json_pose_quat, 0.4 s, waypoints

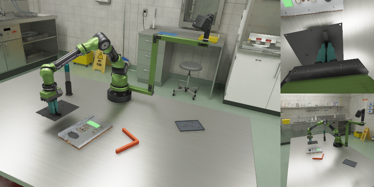R 455 -155 88, 0 5 -100, 99 -12 -1, 8. Camera 1200 601 703, -84 -31 -44, -38 92 7
{"arm": {"position": [0.455, -0.155, 0.088], "rotation": [0.020, -0.747, -0.665, -0.017], "gripper": 0.008}}

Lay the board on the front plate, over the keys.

{"arm": {"position": [0.478, -0.006, 0.072], "rotation": [0.020, -0.772, -0.636, -0.020], "gripper": 0.006}}
